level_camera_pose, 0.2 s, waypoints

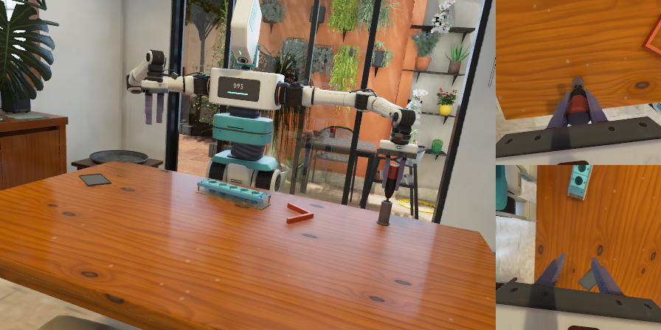R -379 221 1558, 1 100 0, -35 0 -94, 66. L 572 348 1320, 0 100 1, -95 -1 32, 34. Base. Camera 500, 2 23 97, 100 -10 0
R405555639501600500465500406066 L643587580500600501405499532034 B500500500

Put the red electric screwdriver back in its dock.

R405555640501600500465500406065 L643590580500600501405500532000
